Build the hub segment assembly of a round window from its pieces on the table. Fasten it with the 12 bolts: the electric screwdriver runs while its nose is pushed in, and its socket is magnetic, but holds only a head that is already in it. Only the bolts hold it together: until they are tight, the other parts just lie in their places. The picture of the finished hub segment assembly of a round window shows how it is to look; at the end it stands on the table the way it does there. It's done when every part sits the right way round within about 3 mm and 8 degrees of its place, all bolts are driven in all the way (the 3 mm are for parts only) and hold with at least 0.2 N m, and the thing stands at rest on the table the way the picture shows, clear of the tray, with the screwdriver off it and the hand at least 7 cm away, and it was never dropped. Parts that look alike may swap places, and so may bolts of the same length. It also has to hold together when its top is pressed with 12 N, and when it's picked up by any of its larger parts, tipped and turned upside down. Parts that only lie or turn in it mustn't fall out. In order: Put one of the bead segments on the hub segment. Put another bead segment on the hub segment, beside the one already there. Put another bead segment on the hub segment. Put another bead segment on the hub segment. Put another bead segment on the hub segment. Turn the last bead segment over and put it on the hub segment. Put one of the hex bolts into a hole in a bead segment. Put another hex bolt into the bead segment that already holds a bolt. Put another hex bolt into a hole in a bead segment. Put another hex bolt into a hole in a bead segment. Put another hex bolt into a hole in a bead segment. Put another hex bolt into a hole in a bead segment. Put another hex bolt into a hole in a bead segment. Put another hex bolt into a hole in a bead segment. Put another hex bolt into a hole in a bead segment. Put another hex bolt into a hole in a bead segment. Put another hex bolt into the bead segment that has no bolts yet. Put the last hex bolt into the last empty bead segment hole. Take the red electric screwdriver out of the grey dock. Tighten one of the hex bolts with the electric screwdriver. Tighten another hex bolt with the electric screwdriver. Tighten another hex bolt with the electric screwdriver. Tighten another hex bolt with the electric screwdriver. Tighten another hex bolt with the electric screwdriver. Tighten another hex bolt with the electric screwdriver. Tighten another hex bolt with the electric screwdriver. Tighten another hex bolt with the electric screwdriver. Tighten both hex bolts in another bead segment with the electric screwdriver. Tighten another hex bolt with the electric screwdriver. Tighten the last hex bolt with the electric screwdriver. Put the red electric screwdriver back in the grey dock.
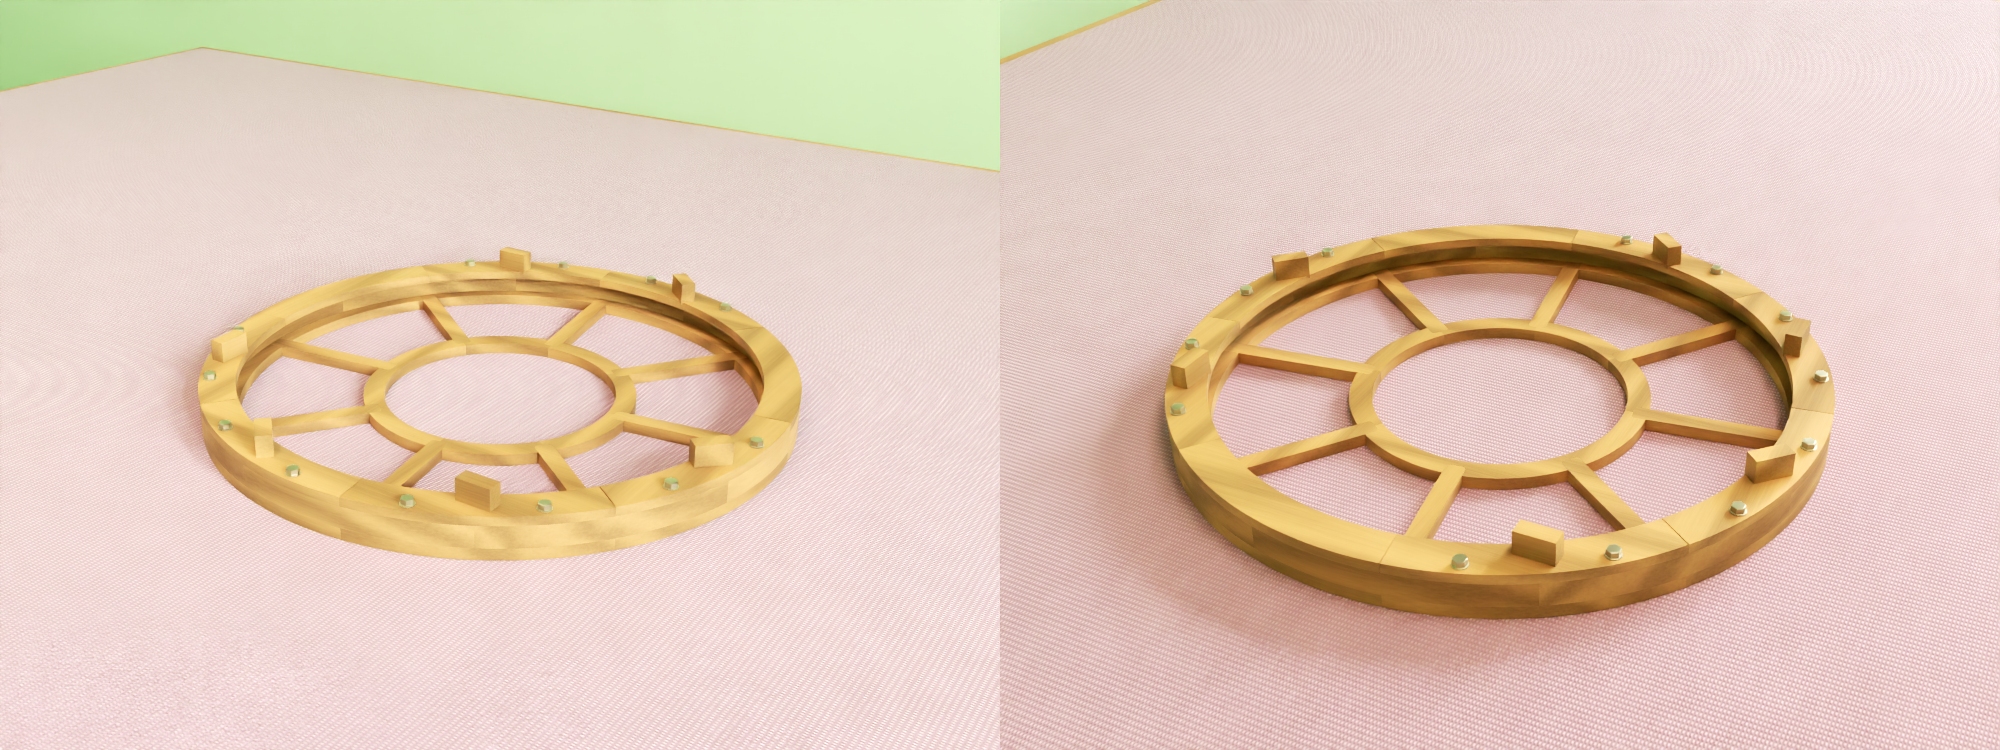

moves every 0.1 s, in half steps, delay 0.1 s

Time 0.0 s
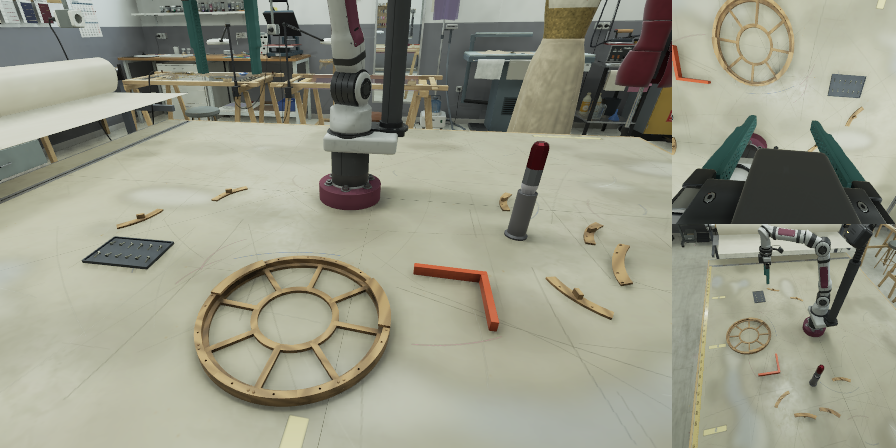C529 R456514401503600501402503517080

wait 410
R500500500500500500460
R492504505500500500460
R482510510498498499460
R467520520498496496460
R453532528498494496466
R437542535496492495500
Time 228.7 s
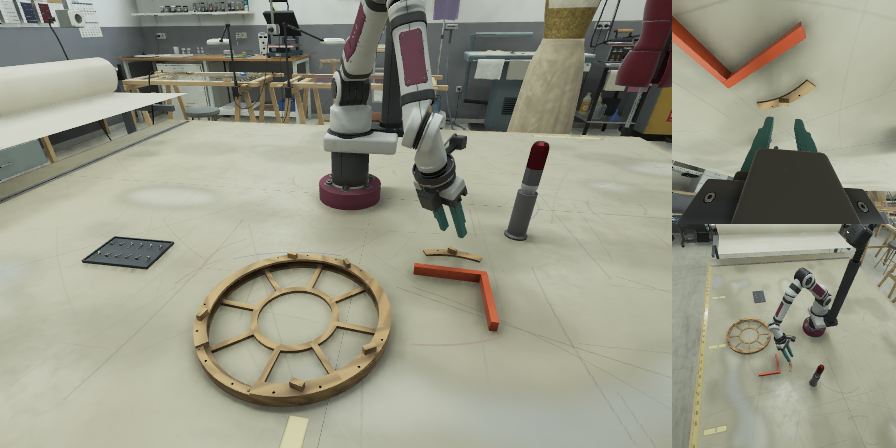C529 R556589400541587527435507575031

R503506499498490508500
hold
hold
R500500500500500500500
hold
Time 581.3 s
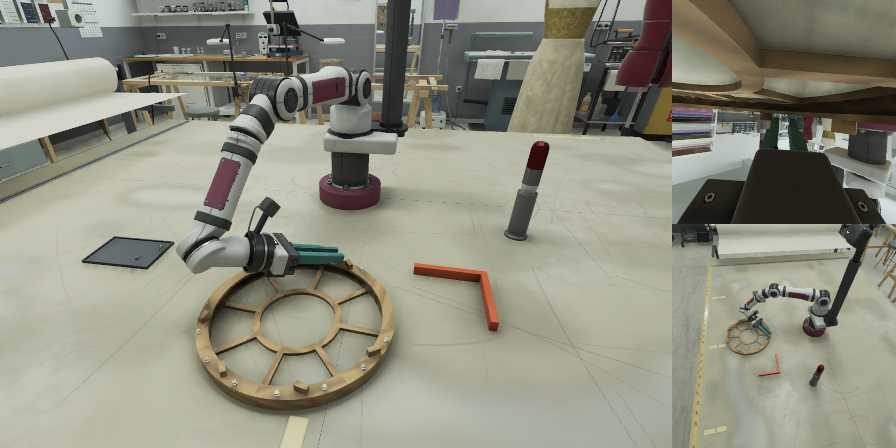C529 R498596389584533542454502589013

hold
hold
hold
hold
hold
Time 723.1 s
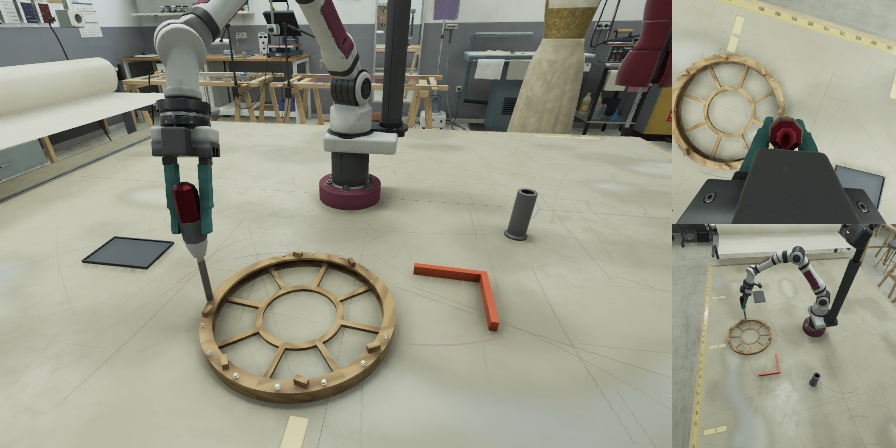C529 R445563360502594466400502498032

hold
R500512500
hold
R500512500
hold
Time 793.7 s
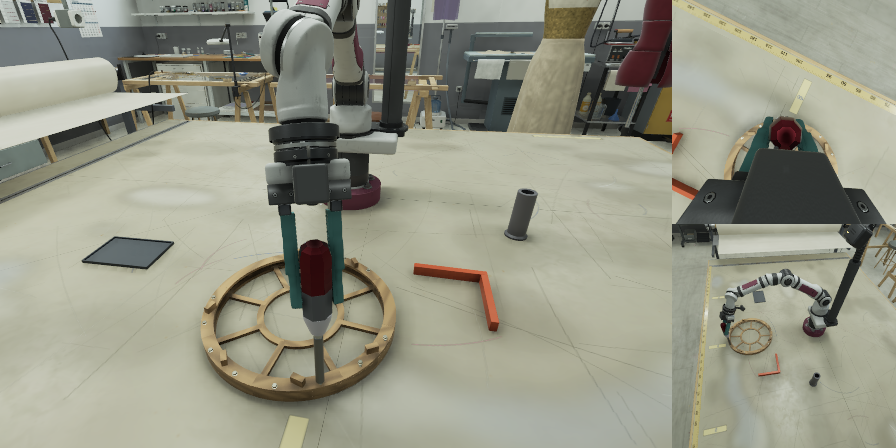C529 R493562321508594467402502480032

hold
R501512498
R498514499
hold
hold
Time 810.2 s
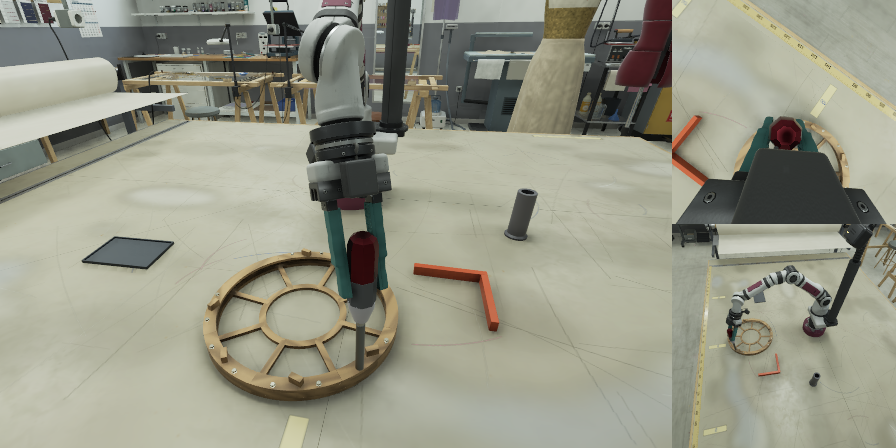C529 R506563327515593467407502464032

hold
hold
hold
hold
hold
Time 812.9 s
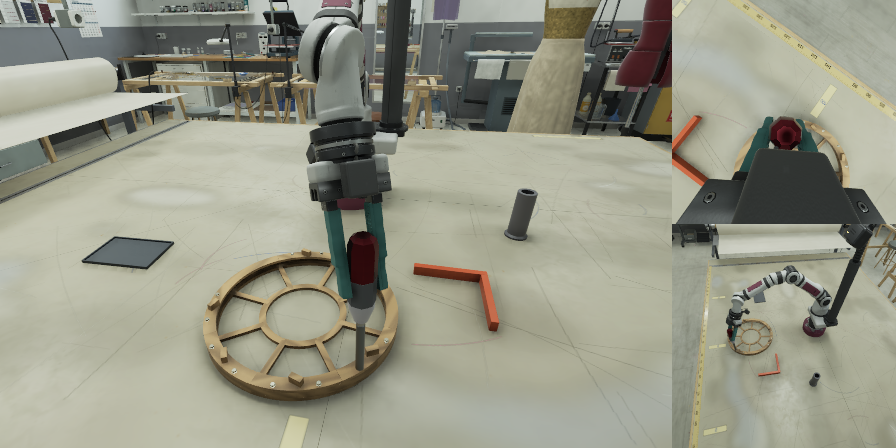C529 R506563327515593467407502464032

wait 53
R500504500
R500496500
R505494503499500506500
R515498506495500513500
R523500509493500519500
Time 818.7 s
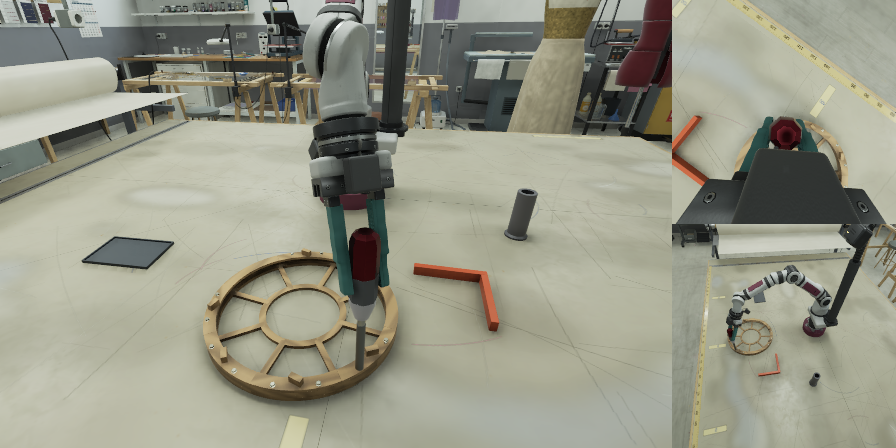C529 R507562327512593466407499464032

R526500511494500522500
R528500512494498522500
R531500511495498520500
R531502511495500520500
R530506513494500522500
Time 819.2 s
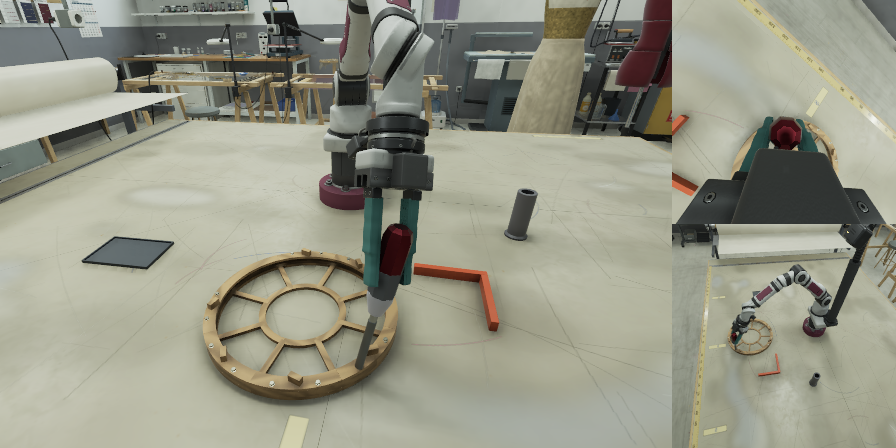C529 R514562330494591460409478465032

R528510512493500524500
R529510510494500522500
R524502507495500516500
R513490505
R503484502
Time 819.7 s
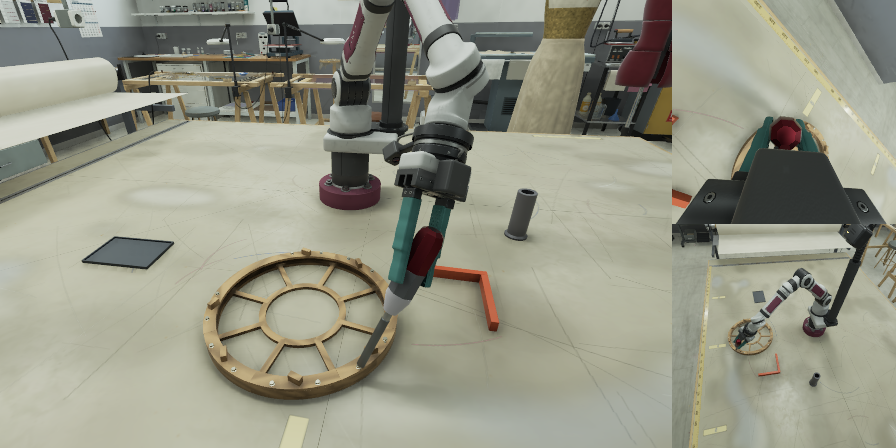C529 R521564332477586454415460467032

R502484501501500498500
R499480502502500492500
R494472506505500484500
R489466510508500475500
R485466514512500465500
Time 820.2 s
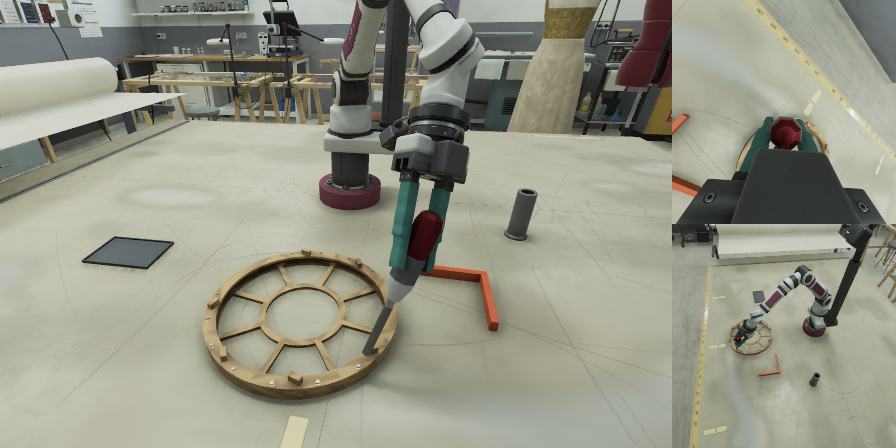C529 R520559333484589457412468465032

R485472517514500462500
R486482520513500463500
R491492515509500470500
R492498509505500480500
R494498506503500490500
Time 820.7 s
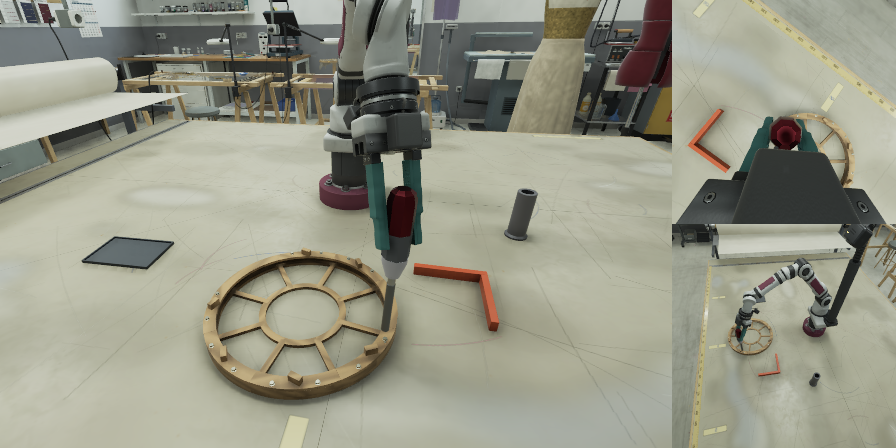C529 R517554337512593465407498464032

R498498503
hold
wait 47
R500500500
R499512502
R499524502501500498500
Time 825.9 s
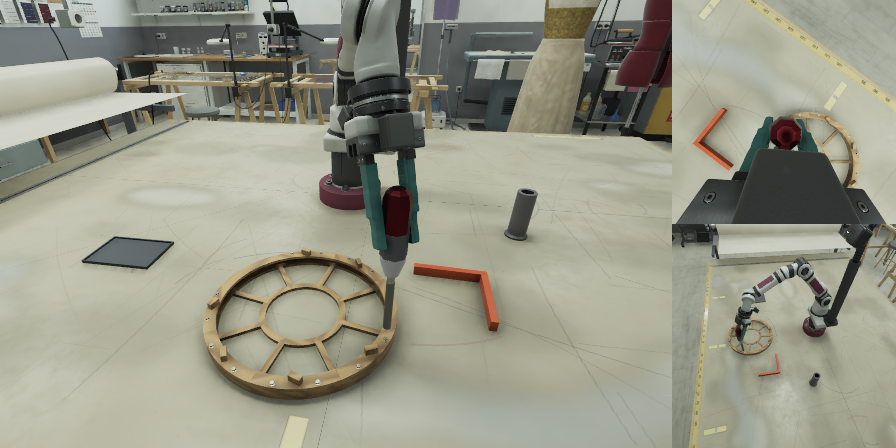C529 R516555337514593467407501464032

R499526502
R499520502
R499512502
R498508499
R498506499
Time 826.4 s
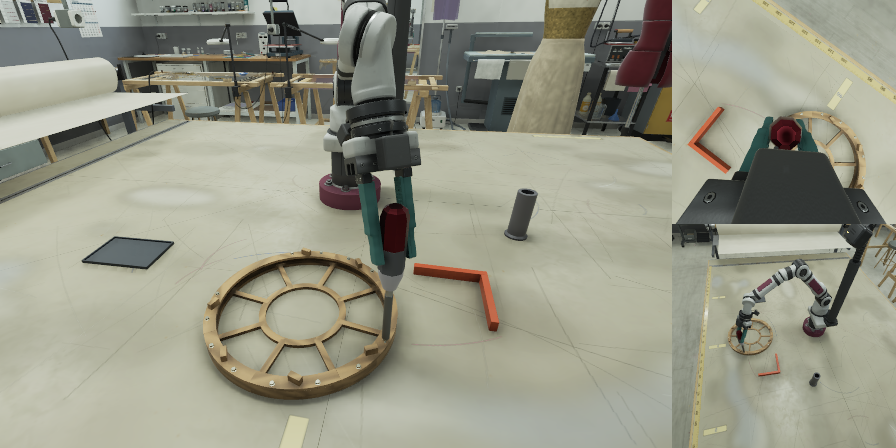C529 R516560338515593467407502464032

R500510500
R500514500
R503516499
R503516499502500501500
hold
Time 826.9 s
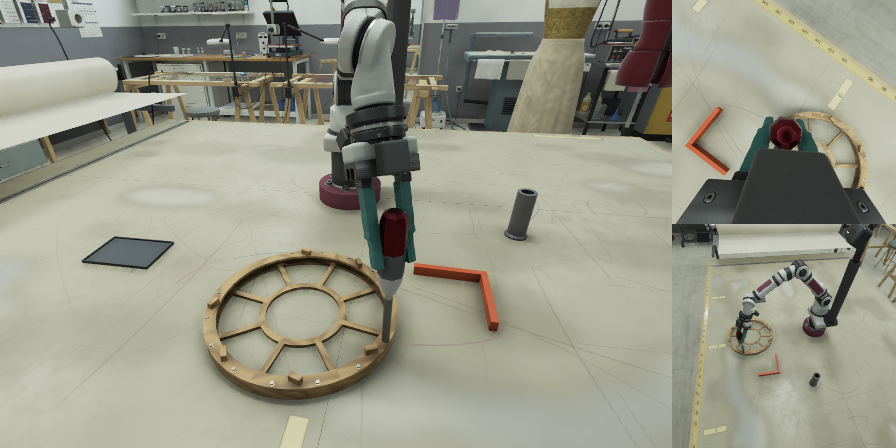C529 R516562337515593467407502464032

R500510500
hold
hold
hold
hold
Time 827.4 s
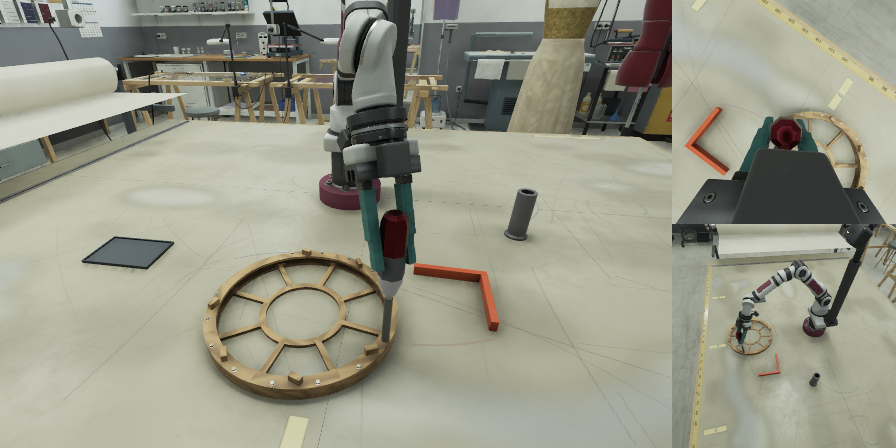C529 R516562337514593467407502464032

hold
hold
hold
hold
R502510501
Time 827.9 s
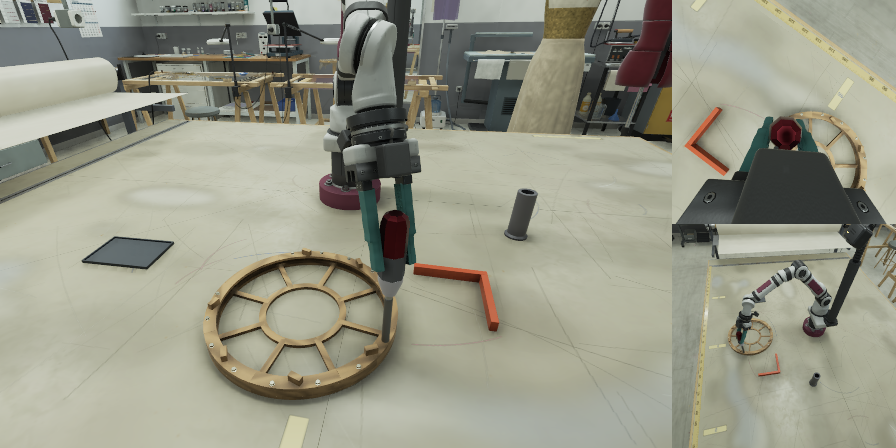C529 R516562337514593467407502464032

hold
hold
hold
R499510502
hold
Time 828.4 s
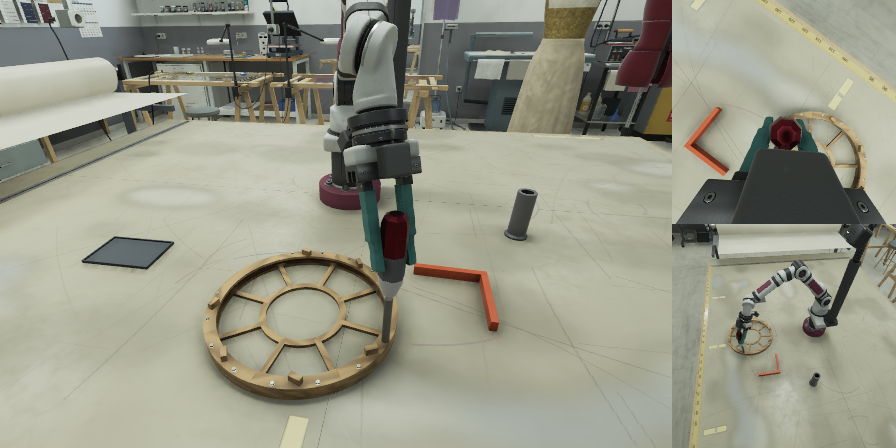C529 R516562337514593467407501464032

hold
hold
hold
hold
R500510500
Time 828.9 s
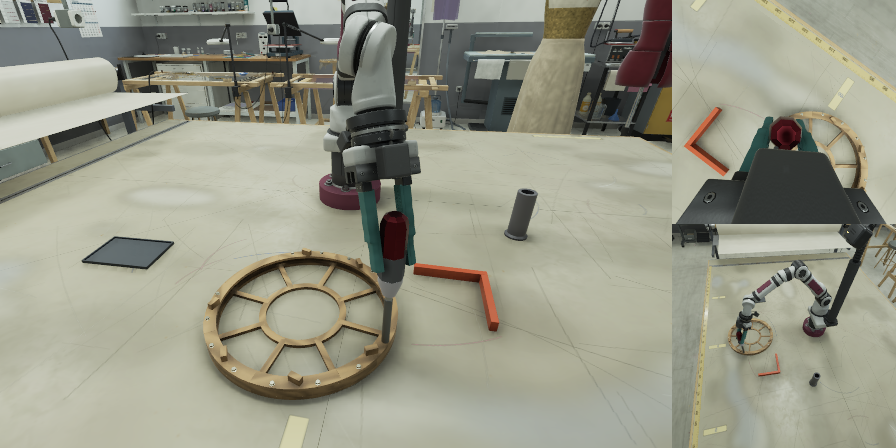C529 R516562337515593467407502464032

hold
hold
R499510502
hold
hold
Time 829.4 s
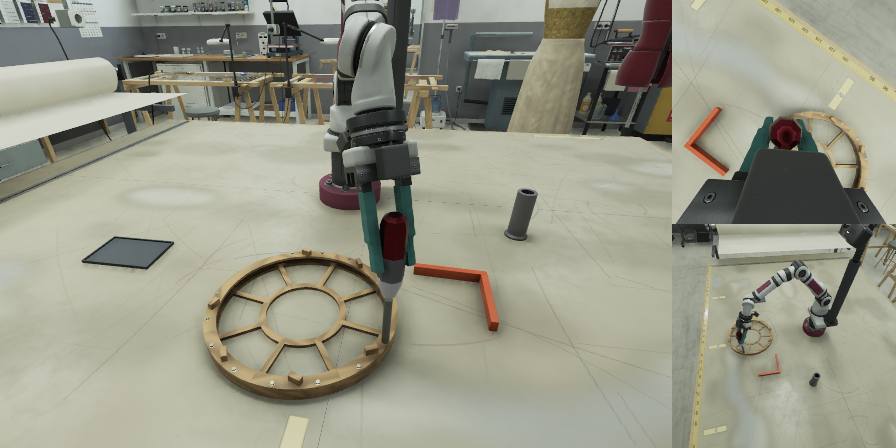C529 R516562337515593467407502464032

R500510500
hold
hold
R501510503
hold
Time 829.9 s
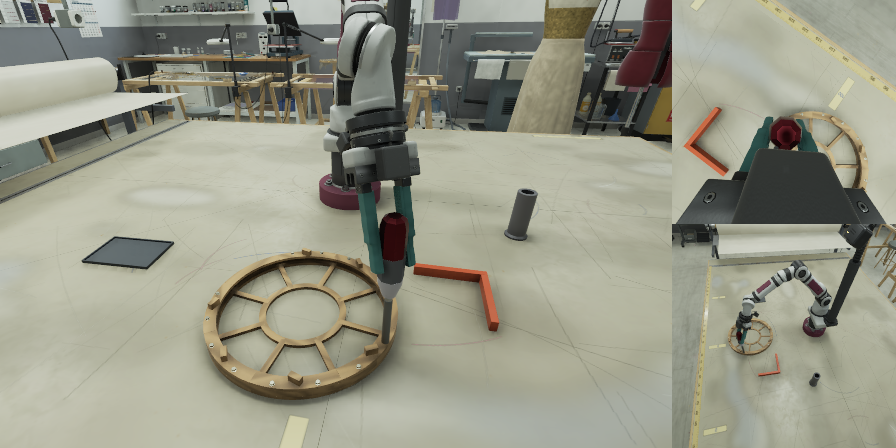C529 R516563337515593467407502464032

hold
hold
hold
hold
hold
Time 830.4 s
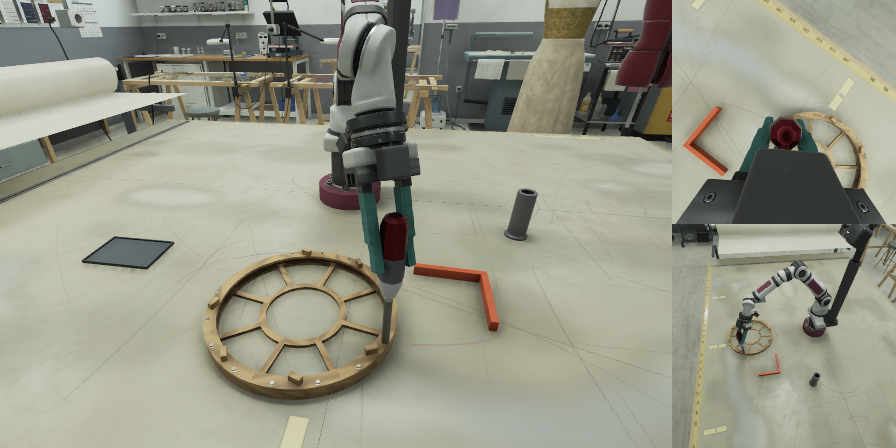C529 R516563337515593467407502463032

hold
hold
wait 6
R499502502
R501494503
R507494504499500506500
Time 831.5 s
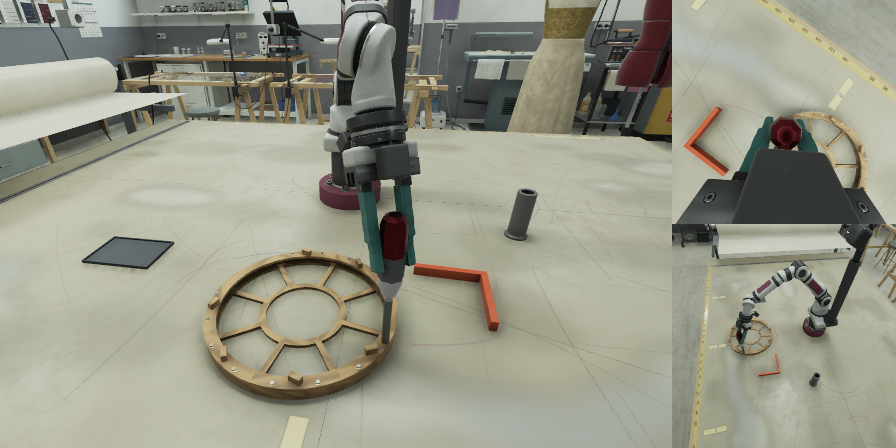C529 R516562337515593467407502464032

R518498506496500514500
R524500507495500520500
R527502509494500522500
R528504512492500521500
R531504511493500519500
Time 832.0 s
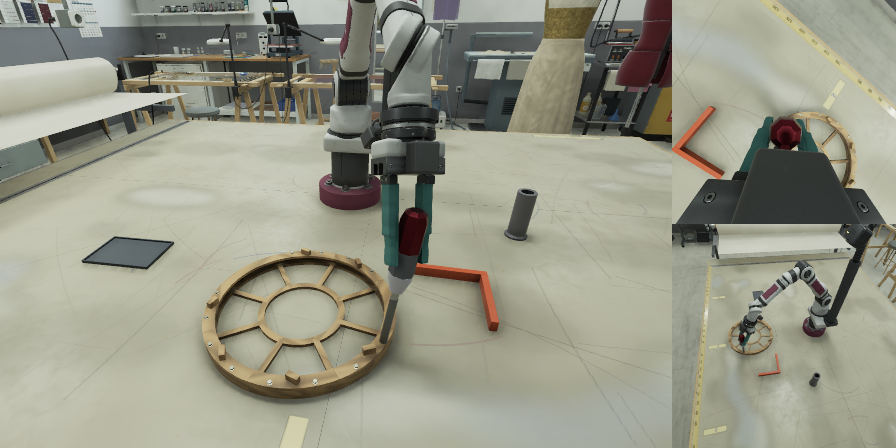C529 R521562339499593462408485465032

R532506510493500519500
R532508510493500519500
R530510509493498519500
R529512510494498518500
R523504509496500511500
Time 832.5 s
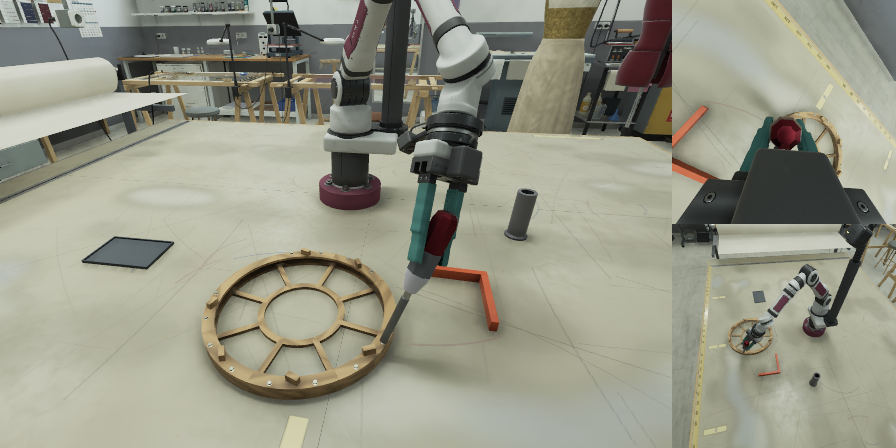C529 R528564341480587456413463466032

R513494505499500502500
R504484505
R505480508499502497500
R517472519498510496500
R532464536494520494500
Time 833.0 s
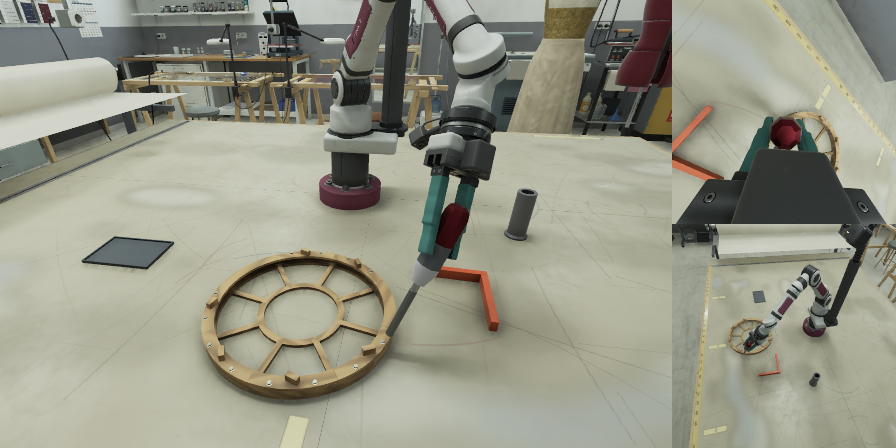C529 R531562343478586455414461468032

R547454554490530489500
R559450568490536485500
R565452574491540483500
R568456573491542483500
R568458573490544485500
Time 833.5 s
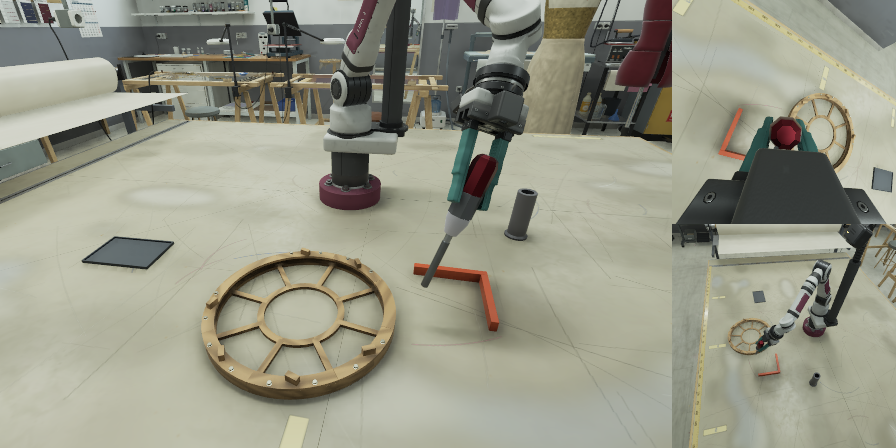C529 R545550358474585455405470497032

R569456576491544483500
R569458579491544483500
R567464579493544484500
R571468580496546484500
R577472578496548484500
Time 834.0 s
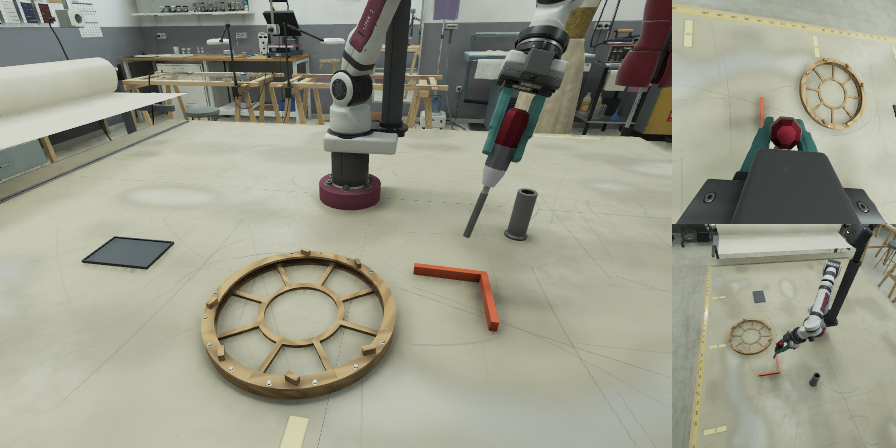C529 R562540378469586459408484536032

R579474578498548485500
R577476578498548485500
R573480581498548485500
R571484584499550486500
R573488585501550487500
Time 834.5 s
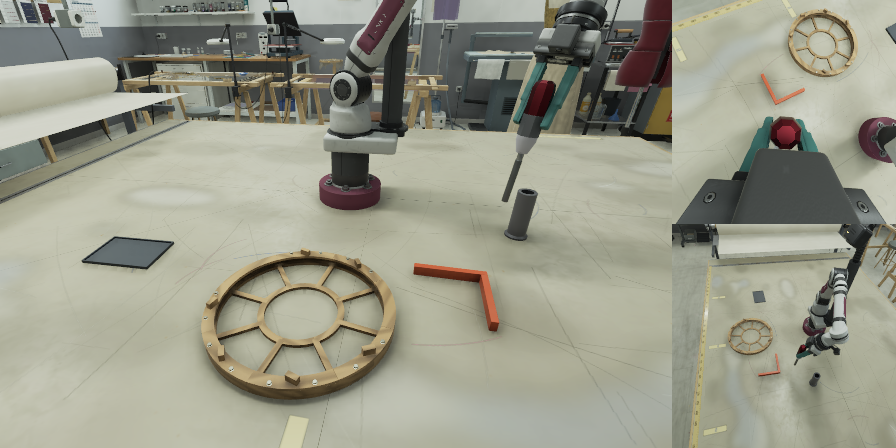C529 R582533400466590472433498574032

R575490585501550487500
R568498578501544487500
R556506566502536489500
R539512544502524492500
R522514522502512497500
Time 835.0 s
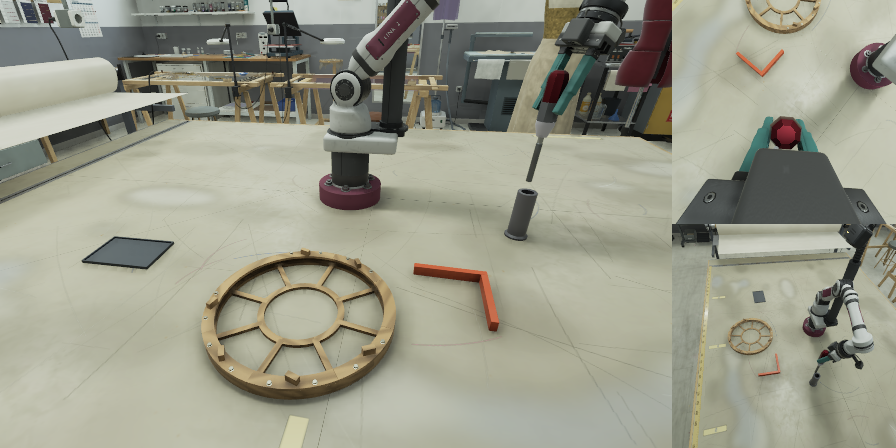C529 R596533417467593484461502592032

R508510507501504498500
hold
hold
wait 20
R501504503
R501510503
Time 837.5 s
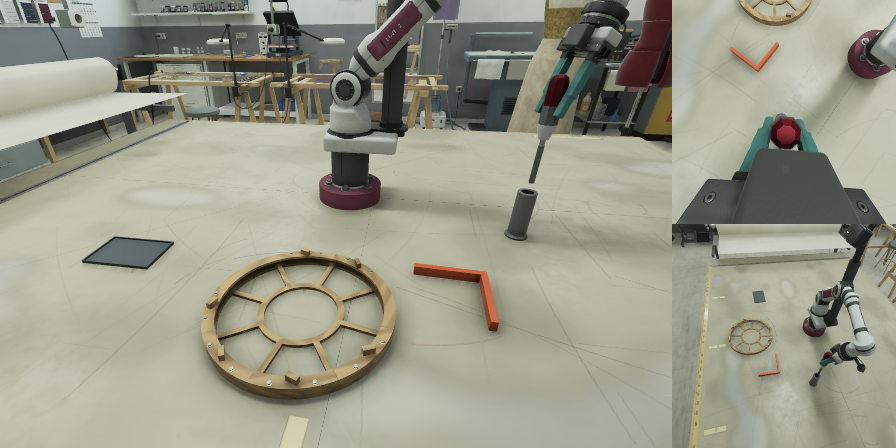C529 R598535419468594486464502593032

R502522501499500502500
R501534498
R503550499499500502500
R503560502
R503566502
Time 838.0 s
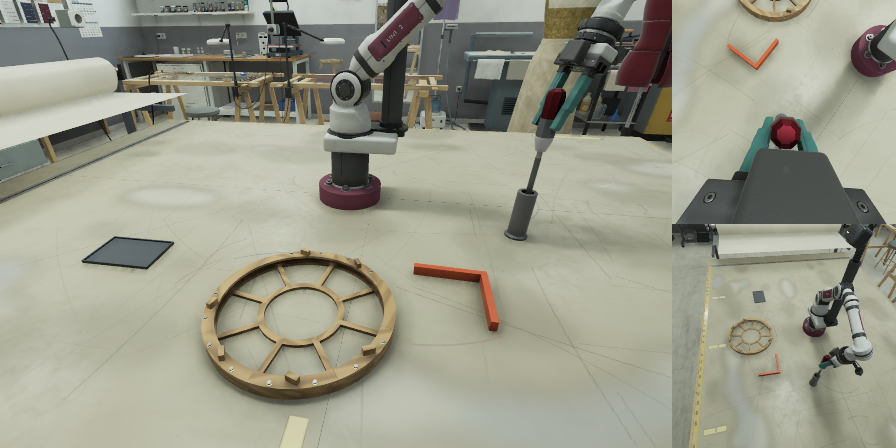C529 R598543419467593485464502593032

R503566499
R501562498
R500556500
R499546502
R498534503
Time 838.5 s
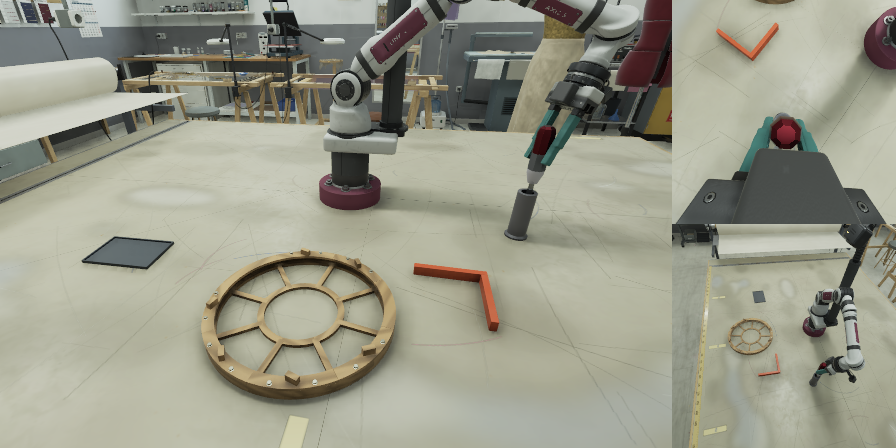C529 R599561419466593485464502593032

R499520502
R499514502
R499516502
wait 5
R499518502503500499523
hold
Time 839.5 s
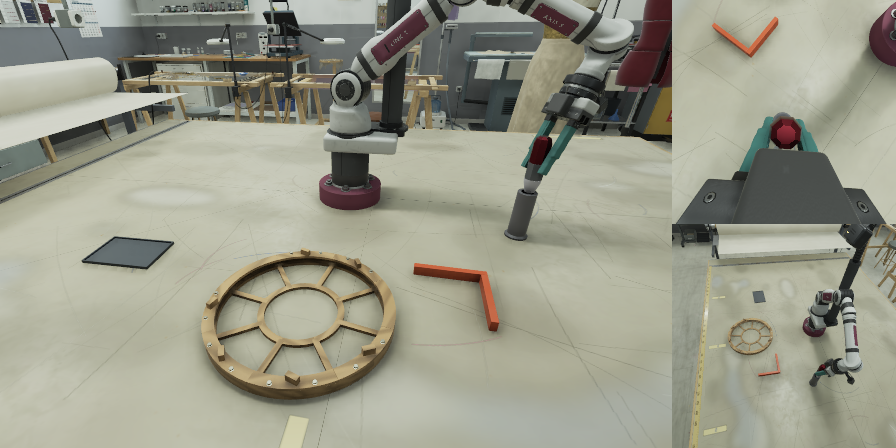C529 R599563419466593485464502593032

hold
R499518502500500500500
hold
R500498500
R500492500
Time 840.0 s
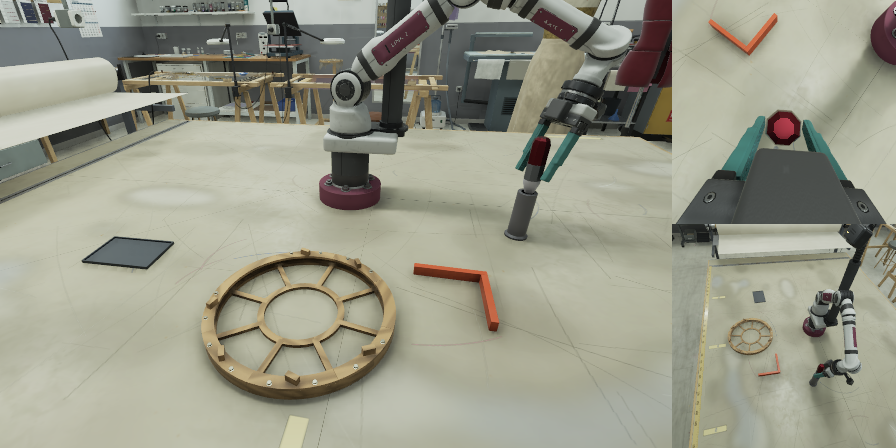C529 R599566419466593485464502593055

R501478498
R501456498
R500432500
R499414502
R499408502
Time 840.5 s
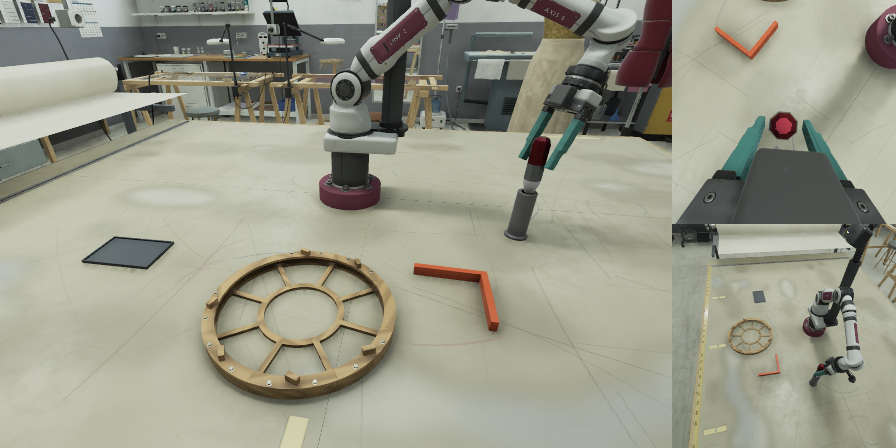C529 R599557419467593485464502593055

R498416499
R498434499
R498456499
hold
R500496500
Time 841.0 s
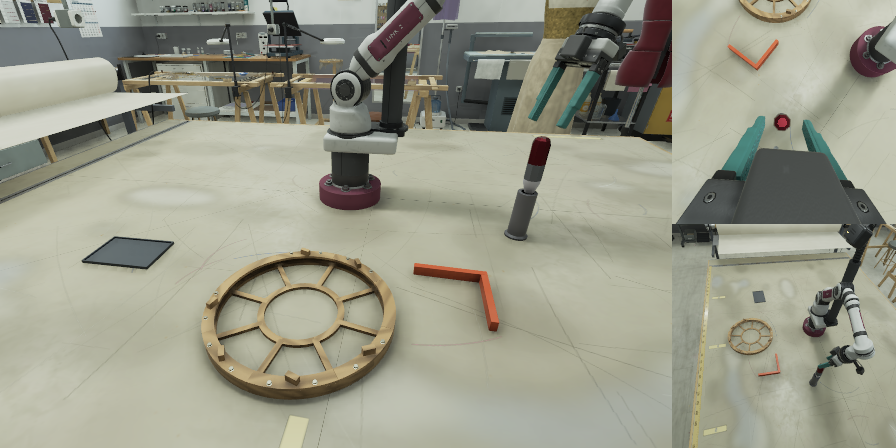C529 R598538419467593485464502593055

hold
hold
hold
hold
hold
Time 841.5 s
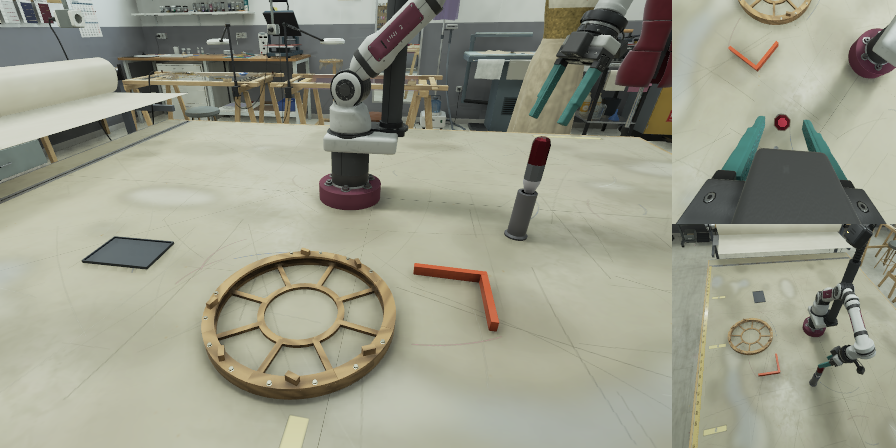C529 R598538419467593485464502593055

hold
hold
hold
hold
hold
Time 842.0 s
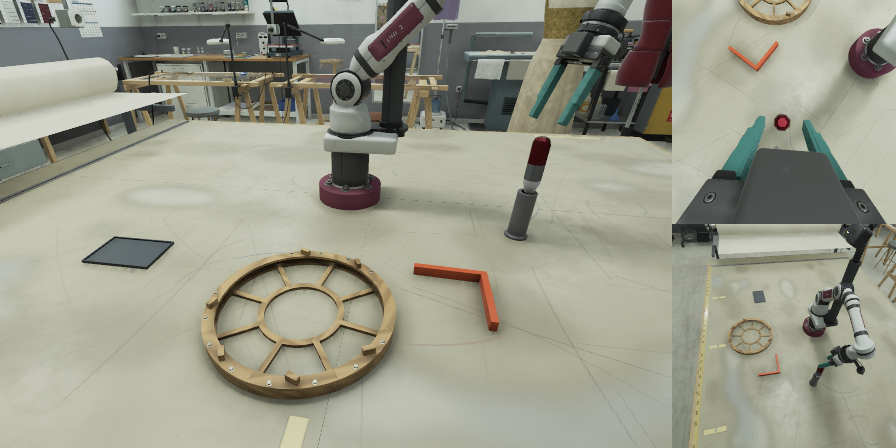C529 R598538419466593485464502593055

done
